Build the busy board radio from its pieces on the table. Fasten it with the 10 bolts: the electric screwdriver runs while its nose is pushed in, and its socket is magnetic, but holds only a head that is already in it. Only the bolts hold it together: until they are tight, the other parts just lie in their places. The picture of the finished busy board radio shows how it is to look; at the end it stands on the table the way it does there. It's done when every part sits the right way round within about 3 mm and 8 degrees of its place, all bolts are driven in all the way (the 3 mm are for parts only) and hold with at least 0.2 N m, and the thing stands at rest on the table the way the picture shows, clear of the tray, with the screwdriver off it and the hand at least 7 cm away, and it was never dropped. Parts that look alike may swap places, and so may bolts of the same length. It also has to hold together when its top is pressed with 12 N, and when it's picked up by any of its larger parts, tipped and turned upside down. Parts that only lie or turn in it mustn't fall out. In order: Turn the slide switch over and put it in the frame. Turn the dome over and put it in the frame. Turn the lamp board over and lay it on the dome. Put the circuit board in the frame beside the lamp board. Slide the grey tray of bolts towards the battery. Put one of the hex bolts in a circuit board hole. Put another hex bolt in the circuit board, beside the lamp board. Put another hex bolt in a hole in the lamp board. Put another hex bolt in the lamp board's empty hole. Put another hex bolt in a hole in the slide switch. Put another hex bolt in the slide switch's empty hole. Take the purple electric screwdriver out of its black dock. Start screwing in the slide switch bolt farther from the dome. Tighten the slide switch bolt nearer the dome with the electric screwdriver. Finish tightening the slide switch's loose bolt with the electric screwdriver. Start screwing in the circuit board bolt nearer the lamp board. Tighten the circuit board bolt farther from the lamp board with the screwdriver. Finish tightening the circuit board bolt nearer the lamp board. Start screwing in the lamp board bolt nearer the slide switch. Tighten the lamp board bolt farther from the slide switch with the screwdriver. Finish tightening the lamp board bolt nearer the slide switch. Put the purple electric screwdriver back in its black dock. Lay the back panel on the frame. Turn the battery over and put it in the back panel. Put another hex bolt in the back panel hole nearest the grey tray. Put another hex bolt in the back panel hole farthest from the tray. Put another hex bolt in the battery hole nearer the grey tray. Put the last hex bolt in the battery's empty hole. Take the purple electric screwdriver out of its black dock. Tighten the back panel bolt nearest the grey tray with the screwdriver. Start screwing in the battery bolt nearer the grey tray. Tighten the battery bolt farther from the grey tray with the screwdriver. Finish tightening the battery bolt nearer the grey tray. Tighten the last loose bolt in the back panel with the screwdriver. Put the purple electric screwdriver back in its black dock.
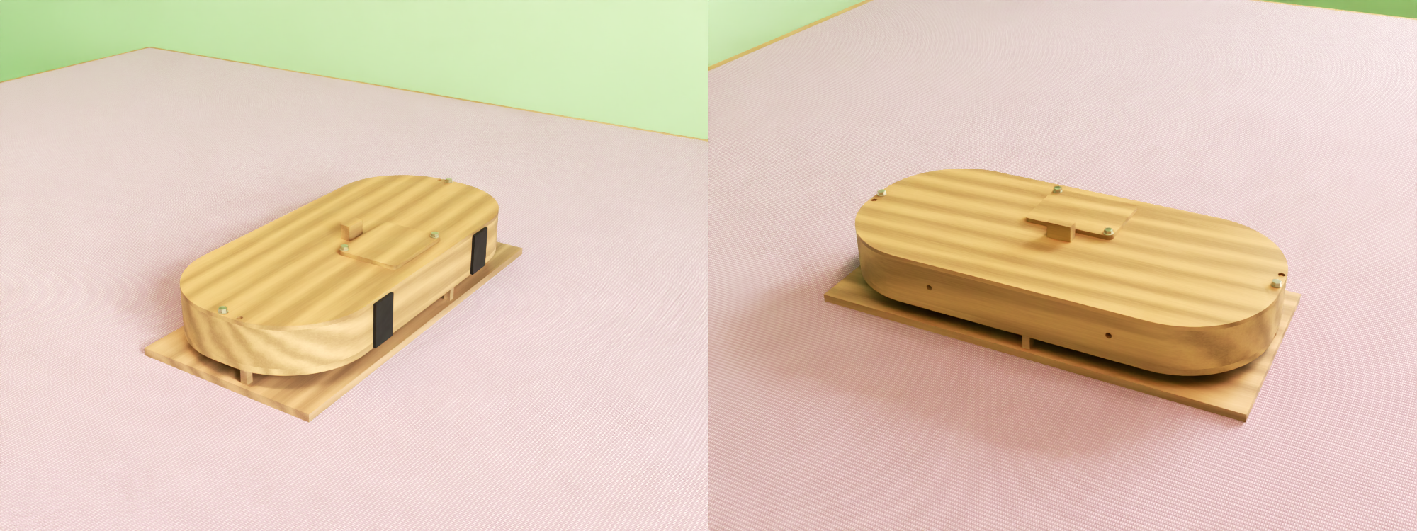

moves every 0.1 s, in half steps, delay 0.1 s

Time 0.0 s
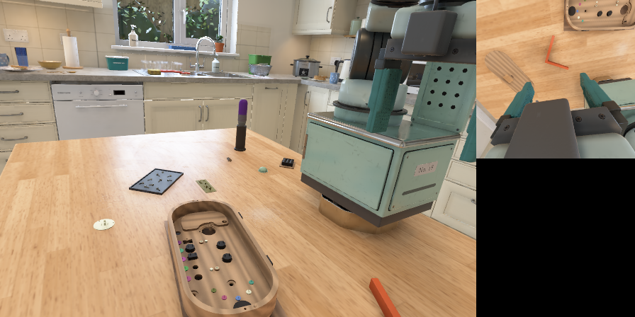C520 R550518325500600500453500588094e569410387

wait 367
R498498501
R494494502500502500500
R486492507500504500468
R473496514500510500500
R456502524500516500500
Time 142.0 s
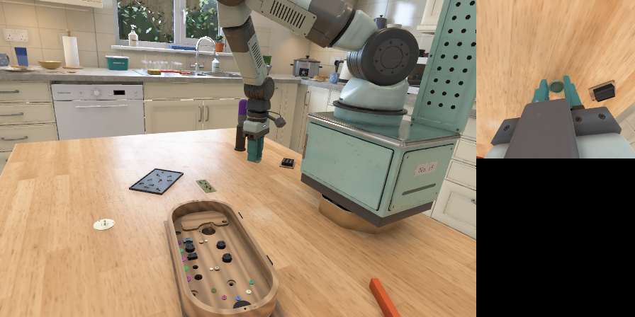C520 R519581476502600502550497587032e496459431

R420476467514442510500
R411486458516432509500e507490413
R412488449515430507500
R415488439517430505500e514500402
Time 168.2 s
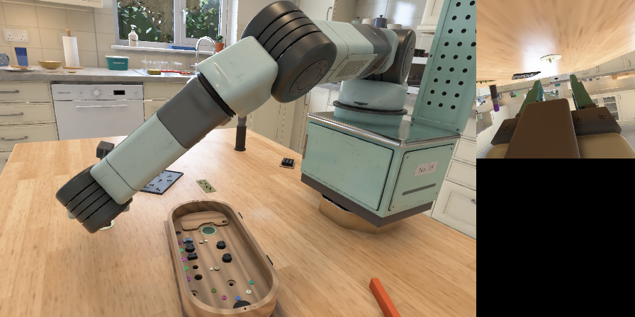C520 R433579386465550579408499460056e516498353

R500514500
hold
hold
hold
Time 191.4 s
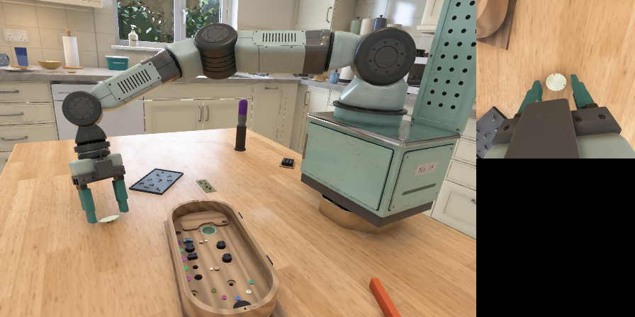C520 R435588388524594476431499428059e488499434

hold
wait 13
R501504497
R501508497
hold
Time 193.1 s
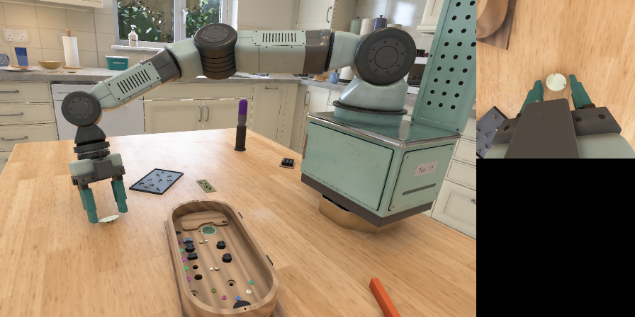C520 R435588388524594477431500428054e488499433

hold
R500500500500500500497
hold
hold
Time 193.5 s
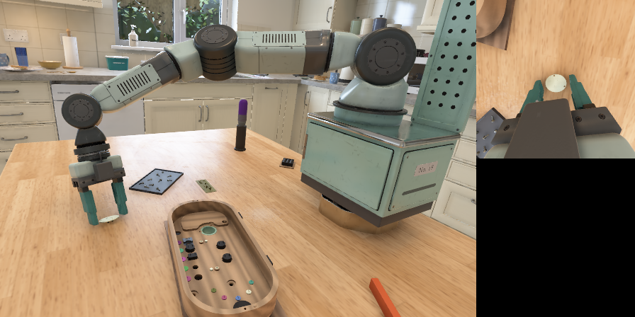C520 R435589388524594477431500428054e488500433

R500500500500500500497
hold
R500500500498500501497
hold
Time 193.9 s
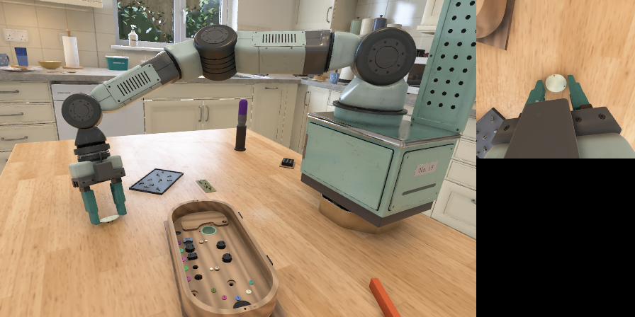C520 R435589388524594477431500428045e488500433

R500500500500500500497
hold
R500500500500500500497
hold
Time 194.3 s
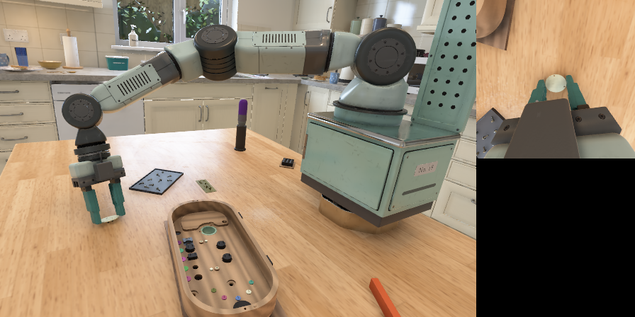C520 R435589388524594477431500428041e488500433

hold
hold
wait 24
R498494501
R499486503
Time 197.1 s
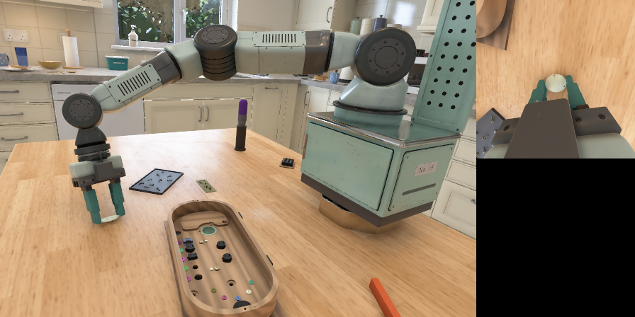C520 R435589388524594476431500428041e488500433

R503470501503502501500
R510456499504506501500
R522444496510516499500
R537442495518528498500e509424518
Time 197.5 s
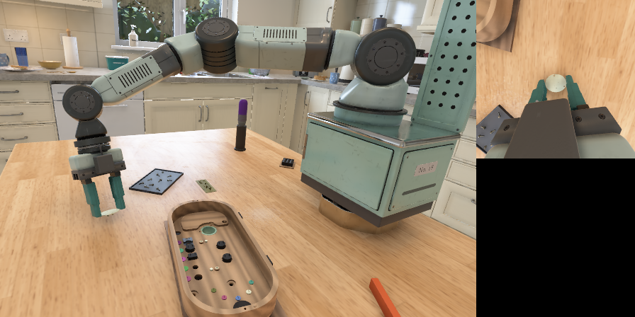C520 R436583388523595477429500429041e489494435

R554448489525540498500
R570458488529552498500
R580470486532562499500
R583476483532572501500
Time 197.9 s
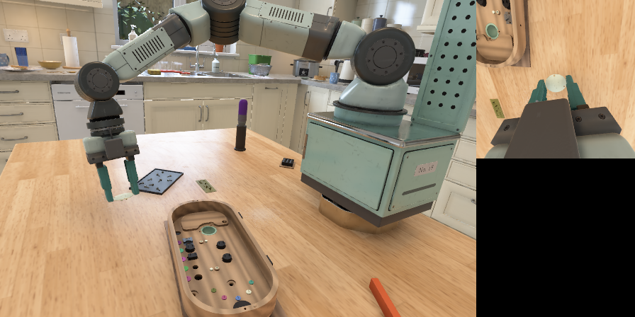C520 R446573386520597487413511451041e491476437

R581482482529574504500
R575486484526574508500
R573488485522576509500
R567492487519576510500
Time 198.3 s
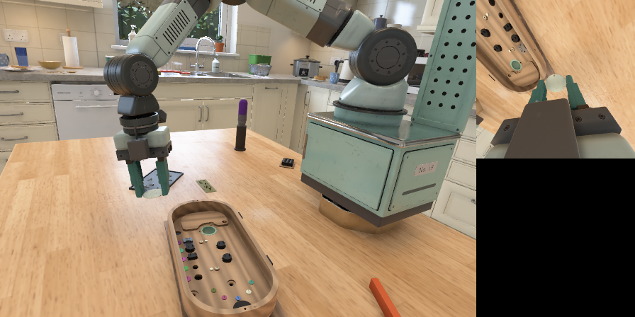C520 R463569382513599500401513504041e497456427

R565494485515576514500e535442432
R562498484514578514500
R561500487510576516500
R561500487506576517500
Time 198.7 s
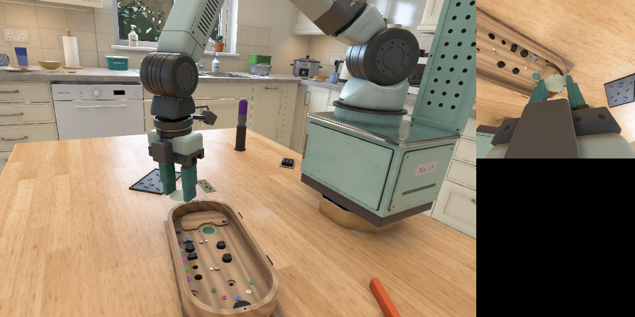C520 R477568380505600507417501556041e504443413

R553498488502568516500
R543500489501558515500
R531500491500544511500
R519500493500528506500
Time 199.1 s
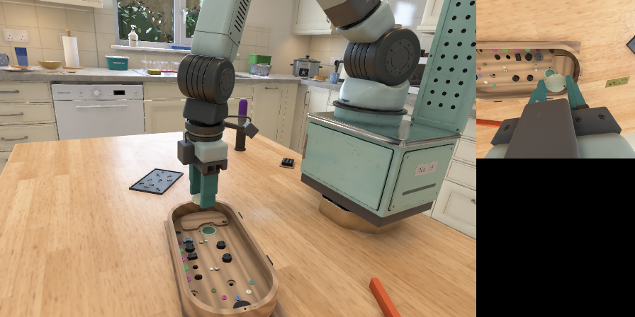C520 R488568377497600509454491588041e513436397

R509498497501514502500
R504500499500506500500
hold
hold
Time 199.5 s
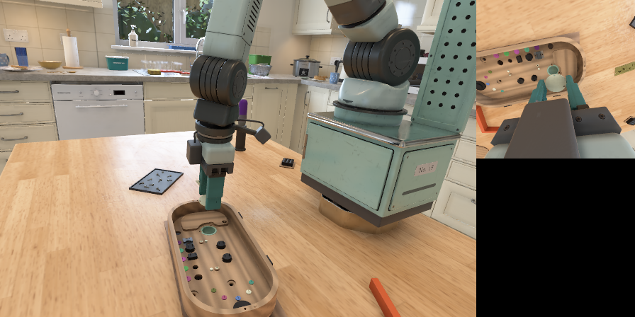C520 R490568376496599509467490594041e516434392

hold
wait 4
R502504499
R506516498499500498500e500510481
R508528497499500496500e502518463
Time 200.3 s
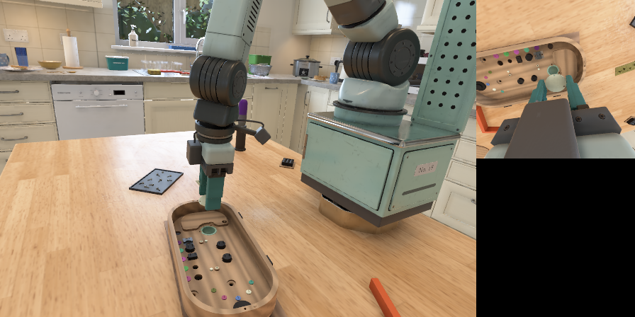C520 R490568376496599509467490594041e516434392

R503532497e503522454
R498530501501500502500e505522454
R494522502499500504500e507518461
R494512502
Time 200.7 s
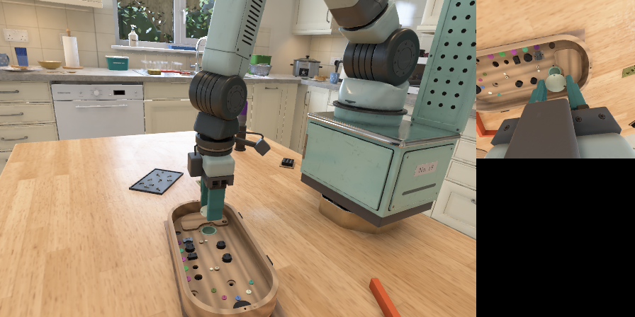C520 R491574376497600509467491594041e516439384

R496506501501500502500
hold
hold
hold
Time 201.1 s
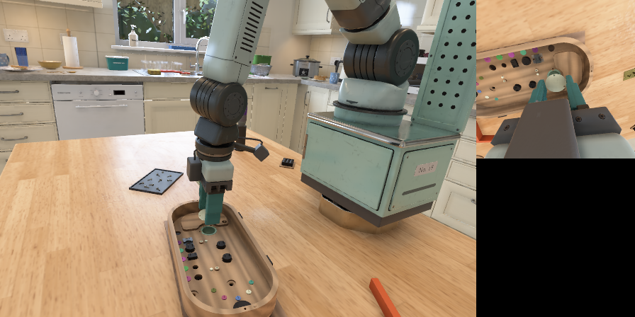C520 R490576376495599509467490594041e517440381

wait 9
R499504498500498500500
R499510498
R502518499500498500500
R503522501500498500500
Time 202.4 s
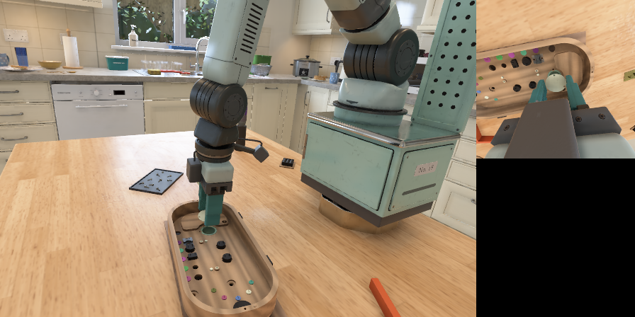C520 R490577376495599509466490593041e517441380

R500522500
R500522500500498500500
R500516500
R499510498
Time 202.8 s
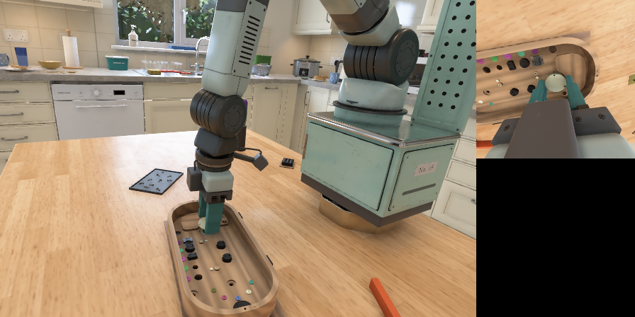C520 R491581376495599509465490593041e515445378

hold
hold
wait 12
R501502502
R501504502
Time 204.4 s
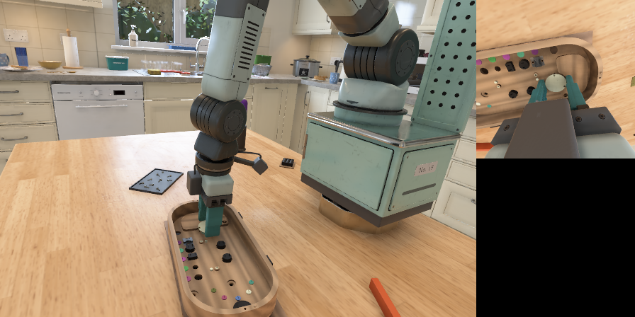C520 R490583376495599509465490593041e514446378

R501506502
hold
R500502500
R500502500
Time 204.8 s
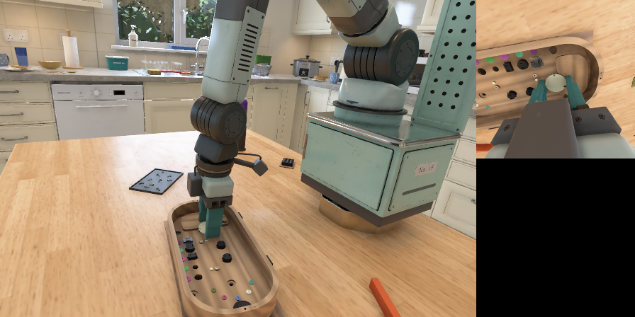C520 R491584376495599509465490593041e514446378

hold
R500502500
hold
R500502500
R500502500
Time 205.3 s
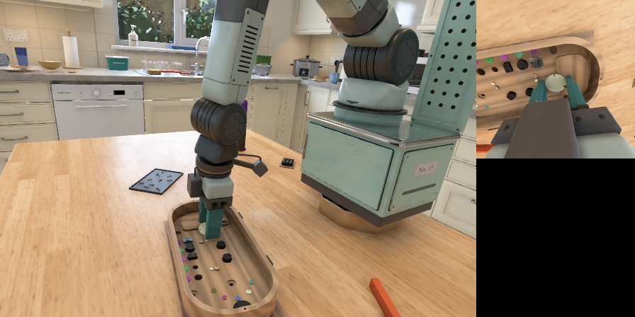C520 R491584376495599509465490593041e514447377

R500502500
R500502500
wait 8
Re502502493
hold
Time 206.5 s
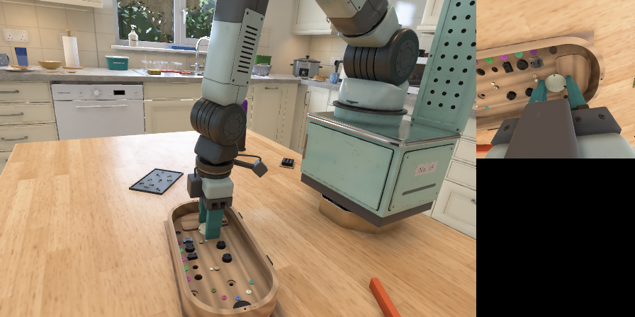C520 R491584376495600509465490593041e514447378

hold
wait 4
R500502500500500500504
R500500500
hold
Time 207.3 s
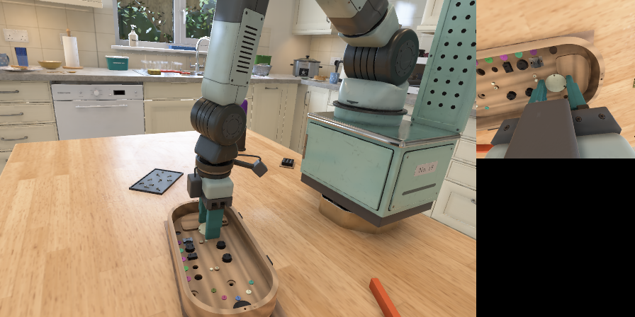C520 R491584376495600509465490593041e514447377

hold
hold
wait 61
R500496500
R500488500
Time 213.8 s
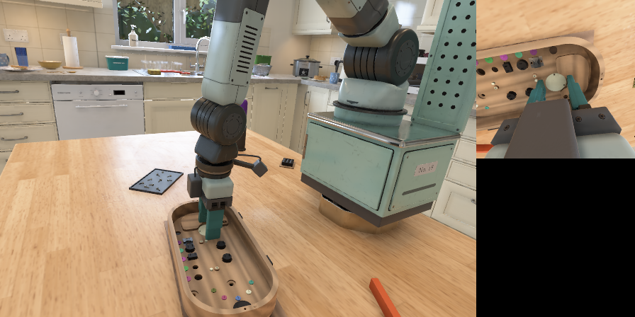C520 R491584376495600509465490593045e514447377

R500474500
R500458500
R499446504
R500438511500500500540e530450525
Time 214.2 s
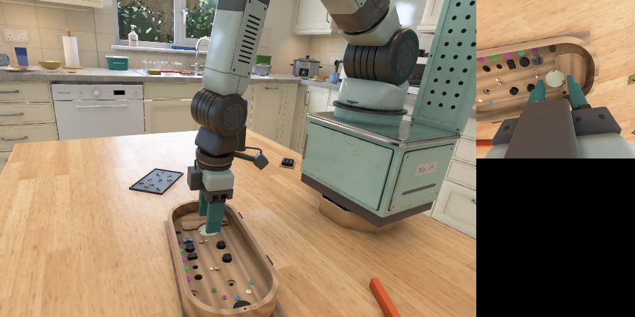C520 R491579376495600509464490593045e516443379

R498442524499498498540
R496454542499498496540
R494470566499496496538
R490484584497494497500
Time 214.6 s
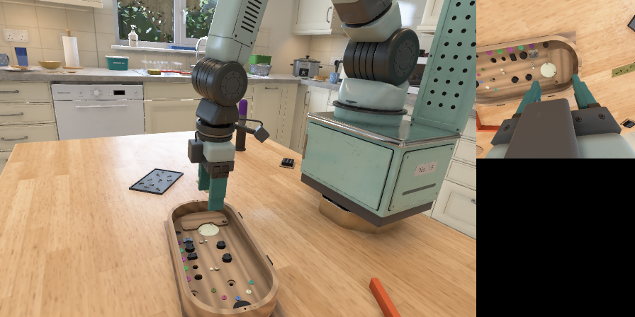C520 R490568381496600508464491593071e520433387

R489494600496494495500
R489502606496494495500
R490508608497494497500
R489510612495494498500
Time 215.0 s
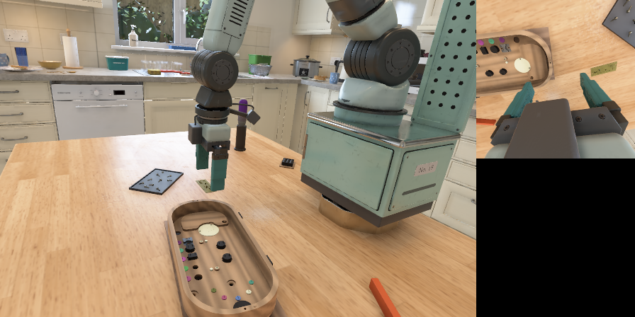C520 R488566400499600505459495591094e516430404

R488512610495494498500
R486516611496494499500
R488524602497494499500
R492532584498494501500
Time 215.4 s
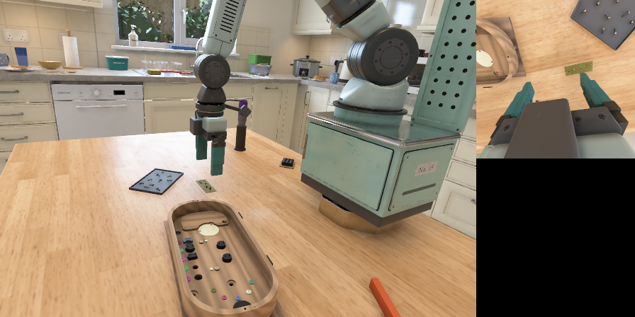C520 R486568424500600502455498589094e513433426

R493536564498496501500
R493534541
R497528522
R499520509500500500500
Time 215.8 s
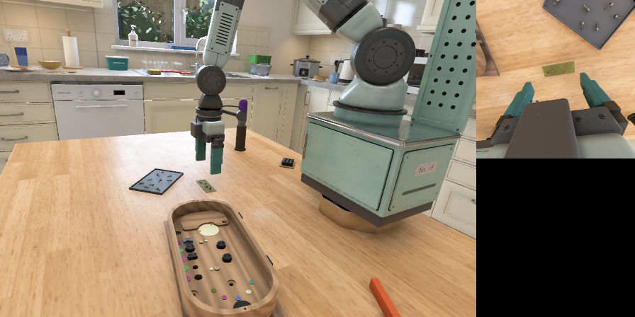C520 R484575437500600500453500588094e509439438

R499510503
R500504500
hold
hold
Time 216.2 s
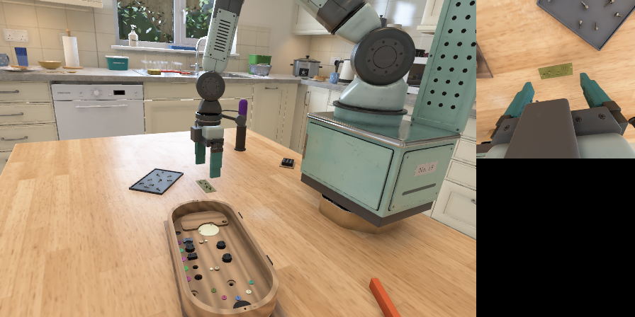C520 R484578439500600500452500588094e508441439

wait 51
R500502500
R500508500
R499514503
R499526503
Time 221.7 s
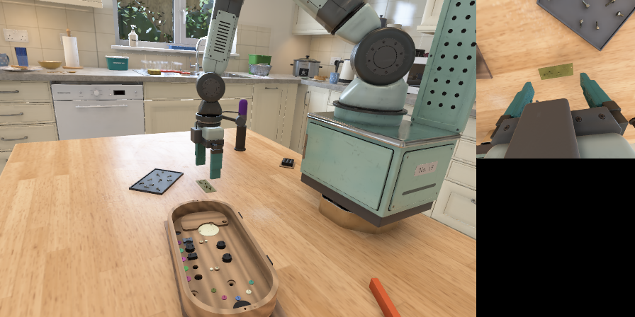C520 R484579439500600500453500588094e507442439

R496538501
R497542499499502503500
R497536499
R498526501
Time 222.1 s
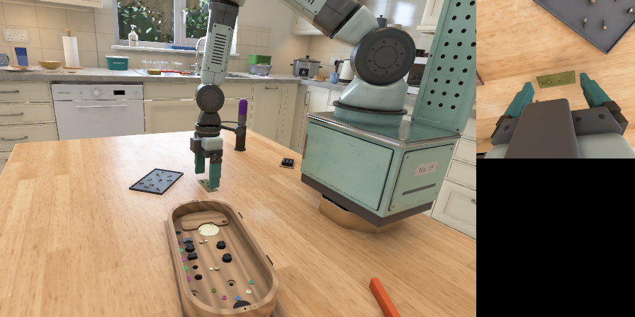C520 R484586439499600500453500588094e503448439

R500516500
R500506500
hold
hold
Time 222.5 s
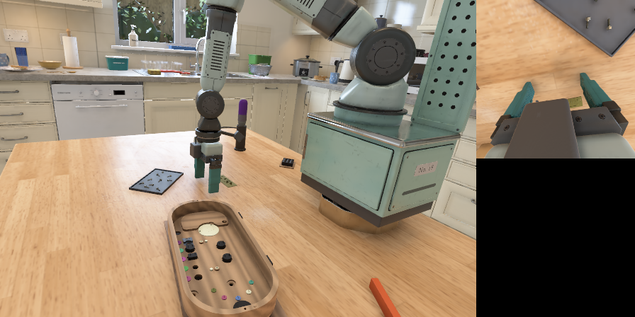C520 R483589439499600500453500588094e501451439

R500500500
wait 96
R500496500
R505490502
R514484510499498498500
R523482517499496498500
R533484527500494500500
